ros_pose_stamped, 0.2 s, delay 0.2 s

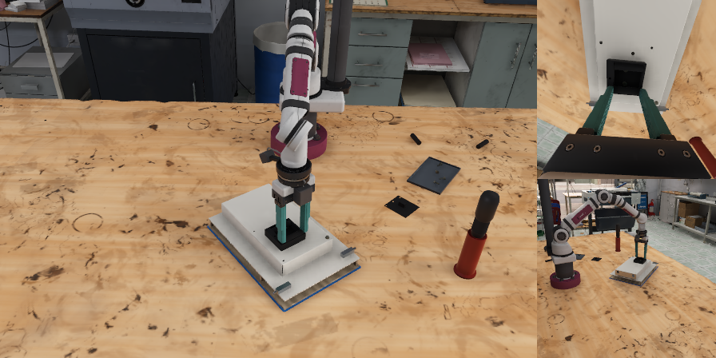R 490 -21 95, 3 2 -100, -60 80 0, 48. Camera 1276 -46 815, -80 -3 -60, -4 100 0
pose: {position: {x: 0.4895, y: -0.0206, z: 0.0952}, orientation: {x: -0.318, y: 0.948, z: 0.006, w: 0.020}}
gripper: {position: 0.0477}

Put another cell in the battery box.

pose: {position: {x: 0.4903, y: -0.0203, z: 0.0955}, orientation: {x: -0.318, y: 0.948, z: 0.006, w: 0.021}}
gripper: {position: 0.0627}
